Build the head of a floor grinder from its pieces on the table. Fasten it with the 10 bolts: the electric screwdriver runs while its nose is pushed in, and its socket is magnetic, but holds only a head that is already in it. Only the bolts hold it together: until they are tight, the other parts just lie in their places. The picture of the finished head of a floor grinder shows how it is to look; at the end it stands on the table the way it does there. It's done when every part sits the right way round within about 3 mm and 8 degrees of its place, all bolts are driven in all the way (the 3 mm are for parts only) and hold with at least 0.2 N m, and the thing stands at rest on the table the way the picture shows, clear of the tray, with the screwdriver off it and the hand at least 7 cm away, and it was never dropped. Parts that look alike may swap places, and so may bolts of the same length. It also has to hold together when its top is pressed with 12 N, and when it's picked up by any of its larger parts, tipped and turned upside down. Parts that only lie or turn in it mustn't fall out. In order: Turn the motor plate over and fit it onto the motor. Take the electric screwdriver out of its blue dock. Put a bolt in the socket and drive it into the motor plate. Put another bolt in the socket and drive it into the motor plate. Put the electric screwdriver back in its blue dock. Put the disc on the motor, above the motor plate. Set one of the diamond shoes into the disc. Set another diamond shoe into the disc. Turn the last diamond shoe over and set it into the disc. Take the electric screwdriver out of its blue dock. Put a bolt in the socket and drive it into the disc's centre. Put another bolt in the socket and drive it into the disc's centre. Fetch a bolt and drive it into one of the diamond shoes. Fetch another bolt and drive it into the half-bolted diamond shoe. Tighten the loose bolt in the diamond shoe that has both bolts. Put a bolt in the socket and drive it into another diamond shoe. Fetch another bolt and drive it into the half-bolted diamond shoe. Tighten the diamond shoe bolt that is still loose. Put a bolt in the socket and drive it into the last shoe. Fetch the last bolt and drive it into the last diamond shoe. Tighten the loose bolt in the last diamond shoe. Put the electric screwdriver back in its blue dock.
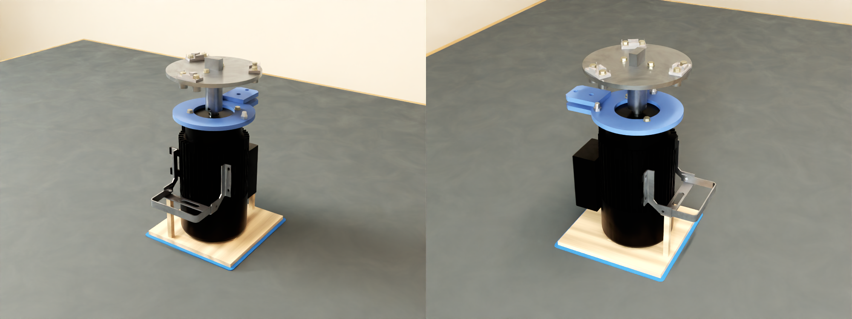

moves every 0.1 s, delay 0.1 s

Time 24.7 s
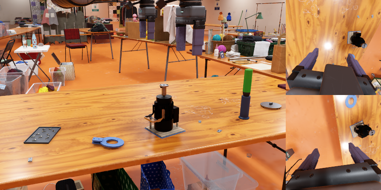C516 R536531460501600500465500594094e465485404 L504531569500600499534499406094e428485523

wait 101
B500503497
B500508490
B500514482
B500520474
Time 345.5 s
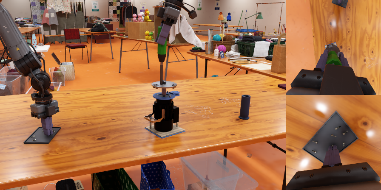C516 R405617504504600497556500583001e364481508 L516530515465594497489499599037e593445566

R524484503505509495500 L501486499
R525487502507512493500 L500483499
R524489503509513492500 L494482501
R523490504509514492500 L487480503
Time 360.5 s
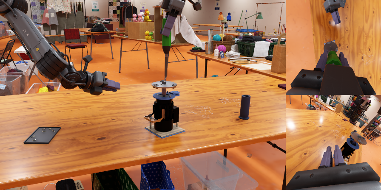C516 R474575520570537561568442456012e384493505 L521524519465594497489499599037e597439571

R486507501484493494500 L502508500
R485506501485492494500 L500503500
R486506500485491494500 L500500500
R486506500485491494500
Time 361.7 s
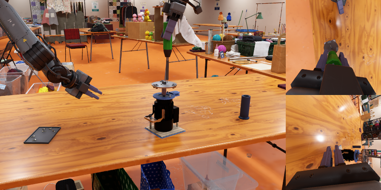C516 R455583520559559556550419533012e371483501 L522527519466594497489499599037e596441572

R485506500487489495504
R486506500487489495500
R486505501487488496500
R486505501488488496497
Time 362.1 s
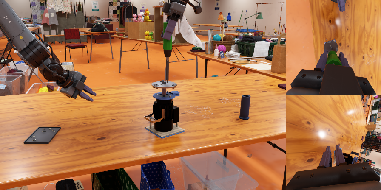C516 R448585520554565553536425556016e368480500 L522527519466594497489499599037e596441572

R485506500488488495500
R485507500488487495500
R486506500488487496507
R486506500489487496500
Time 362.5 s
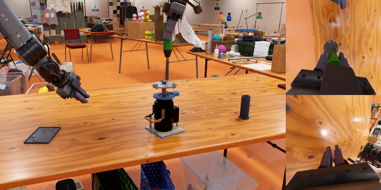C516 R442588520549571550518436575013e365477499 L522527519466594497489499599037e596441572

R485506501489486496500
R485506500489486496500
R485506500489486497500
R486506500489486497500
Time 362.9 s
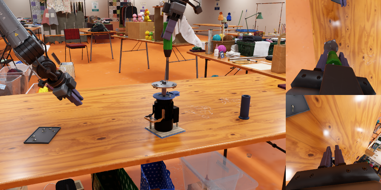C516 R436590520543577547497449586013e363475497 L522527519466594497489499599037e596441572

R486505501490486497500
R485505500490485497500
R485505500490485497500
R486505500491485497500
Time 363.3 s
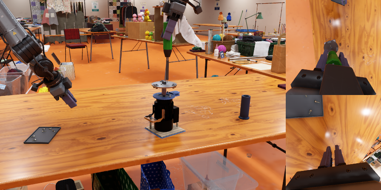C516 R429593520536582543474464590013e362472496 L522527519466594497489499599037e596441572

R485506500491484497500
R485506499491484497500
R486505500492485498500
R486505501492485498500
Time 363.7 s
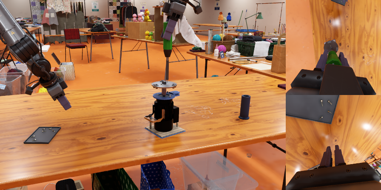C516 R423595521530587540451478585013e361471495 L522527519466594497489499599037e596441571

R486506500492484498504
R485506500492484499500
R485505500492484499500
R485505501493483499500
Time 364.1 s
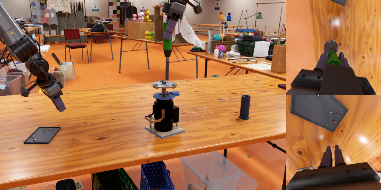C516 R416597521523591535431489572013e360470495 L522527519466594497489499599037e596441572

R485506500493483499504
R486506500494483499497
R486505501494483499500
R485506501494483499500
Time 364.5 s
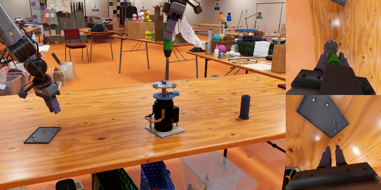C516 R410600522516594531415497552017e360469494 L522527519466594497489499599037e596441571

R484508500495484500500
R481513500495485500500
R481519501496488500496
R484525502498493500500
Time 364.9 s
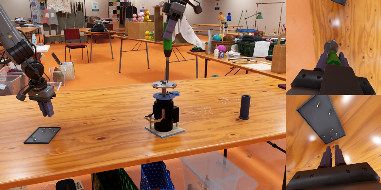C516 R402605522509596527405501530010e360470495 L522527519466594497489499599037e596441571

R491527500
R496521500
R499512499
hold
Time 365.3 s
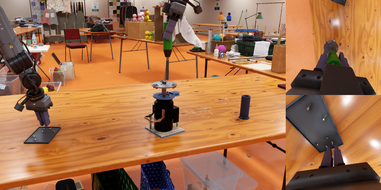C516 R398615523508596526403501526010e364476498 L522527519466594497489499599037e596441571

R500501499500500500503
hold
hold
hold
R500500500500500500503
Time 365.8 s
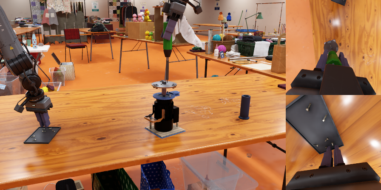C516 R398616522508596526403501526010e365477499 L522527519466594497489499599037e596441571

R500500500500500500496
hold
hold
hold
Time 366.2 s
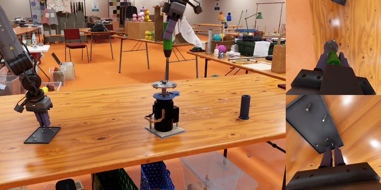C516 R398616522508596526403501526009e365477499 L522527519466594497489499599037e596441572

hold
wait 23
L499500500
L499501500
hold
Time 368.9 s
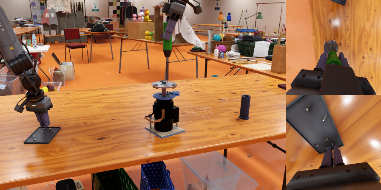C516 R398616522508596526403501526009e365477499 L521527519466594497489499599037e596441571

L500500499
L501500499
L501501499
L500502499
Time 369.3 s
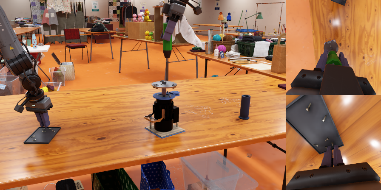C516 R398616522508596526403501526009e365477499 L521528519466594497489499599037e596441571

hold
hold
hold
L501499500
hold
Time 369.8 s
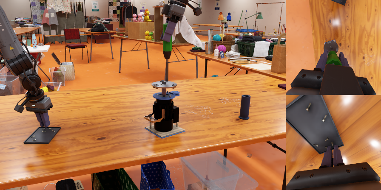C516 R398616522508596526403501526009e365477499 L521528518466594497489499599037e596442571

hold
hold
hold
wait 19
R500503500 L500500500
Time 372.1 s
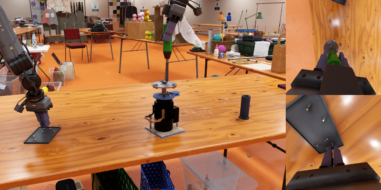C516 R398616522508596526403501526009e365477499 L521528519466594497489499599037e596442571

R500505500 L501501500
R501504500 L501501500
R500502499 L501502500
R500502499 L500503500
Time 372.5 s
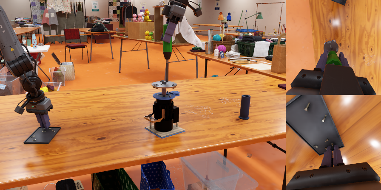C516 R398617522508596526403501526009e366478499 L522529519466594497489499599037e596442571

R500502500500501500503 L500504500
R500502500500501500503 L500505500
R499501500500500500503
R500500500500500500503 L500503500
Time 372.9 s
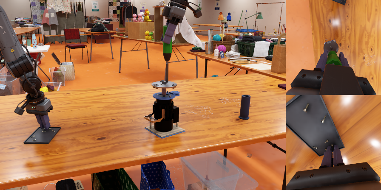C516 R398618522509596526404501527009e367479500 L521530519466594497489499599037e596443571

R500500500500500500503
R500500500500500500495
R500500500499500501500 L501503500
R500500498498500501500
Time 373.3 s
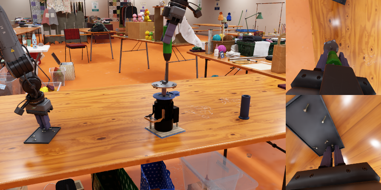C516 R398618522508596526404501527012e367479500 L521530519466594497489499599037e596443571

R499500497497500501500
R498500496496500501500 L500503500
R498500496496500501500
R499500496497500501500 L500504500
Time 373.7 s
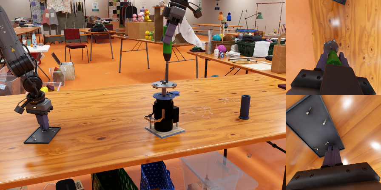C516 R398618521507598521404501527004e366479500 L521530518466594497489499599037e596443571

R499501497495500501500
R499502498489500503500e499501504
R499502500487500504500
R500501500492500503500
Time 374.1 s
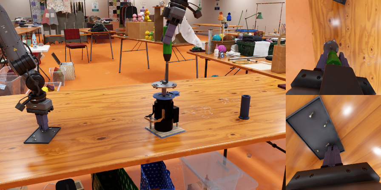C516 R397619520503600509404501526004e366479501 L521531518466594498489499599037e595443571

R499501499
R499501497499500500500 L500503500
R499501498499500500495
hold
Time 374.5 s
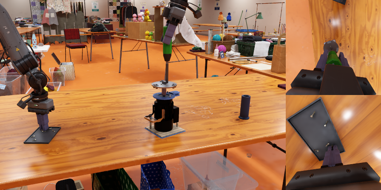C516 R397619519502600505404500526004e366480502 L521531519466594497489499599037e595443571

R500501499
L501503500
hold
L500503500
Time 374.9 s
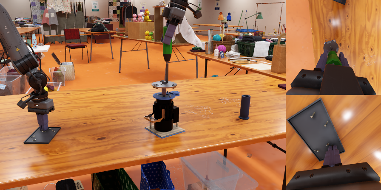C516 R397619519501600504404500526001e366480503 L521531519466594497489499599037e595443571

hold
L500503501
hold
L501503500
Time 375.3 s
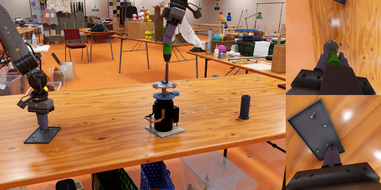C516 R397619519501600504404500526001e366480503 L521531519466594497489499599037e595443571

hold
hold
L500503500
hold
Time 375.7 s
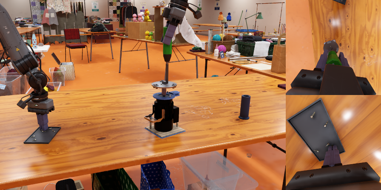C516 R397619519501600504404500526001e366480503 L521531519466594497489499599037e595443571

hold
L501503501
hold
hold
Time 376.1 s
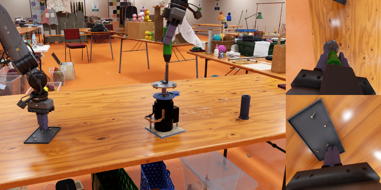C516 R397619519501600504404500526001e366480503 L522531519466594497488499599037e595443571

L500503500
hold
hold
hold
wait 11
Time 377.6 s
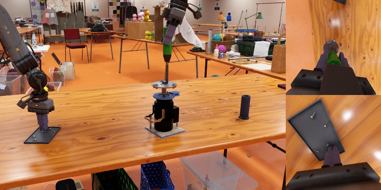C516 R397619519501600504404500526001e366480502 L521531519466594497489499599037e595443571

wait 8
R500500500
R500496500 L500500500
R502491500 L500497500
R511486500500498498500 L501495500
R520483500500495496500 L501492500
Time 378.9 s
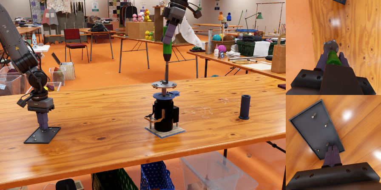C516 R398617519502600504404500526001e365478502 L521530519466594497489499599037e595443571

R526484500499492493500 L501487500
R528487501497489490500 L499486500
R526489502496487489500 L496484501
R525490502496487489500 L492481501
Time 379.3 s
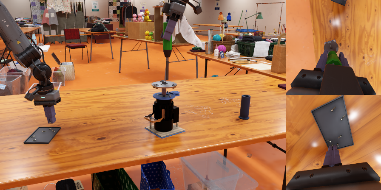C516 R408610519511599503402511515001e363475499 L521526519466594497489499599037e596441571

R525489500496487489500 L482483500
R525488500495487489500 L471488501
R523489500494487489500 L463490501
R524489501494487489500 L461490502
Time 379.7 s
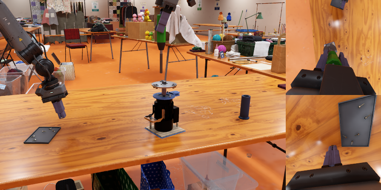C516 R419605520527596500404527493001e362474498 L513519519466594497489499599037e594440566

R525489501493488489500 L466491502500501501500
R525488501493488489500 L473492501
R526488502492488489500 L482495501e490498485
R525489500491488489500 L489497500
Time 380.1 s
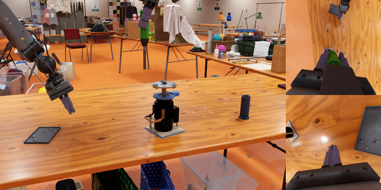C516 R430600521543590497413541471001e363475498 L498516520466594497490499599037e587441555

R525489500491489489500 L495498500
R525488500491489490500
R525487501491489490500
R524488500490490490500
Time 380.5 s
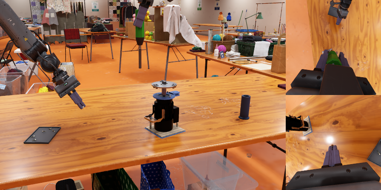C516 R441594521558581495428548451001e364476499 L495515520465594497490499599037e586441552

R524488501489491490500
R524488502489491490500
R524488501488491490500
R524487499488491490500 L500499500
